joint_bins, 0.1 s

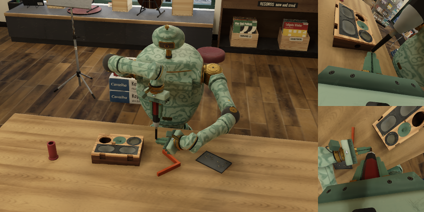R joints 137 5 -99 69 -100 117 44, 560 2 248, 0 0 -100, -34 -94 0, 32. L joints 91 25 -76 66 -69 96 -91, 560 16 96, -46 -80 -38, -87 31 39, 2. Torso joints 154. Base. Camera 1923 235 1089, -85 -14 -50, -16 99 1

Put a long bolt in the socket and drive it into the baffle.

127 129 130 128 126 129 169 60 128 129 129 130 127 125 127 7 128 128 128 128
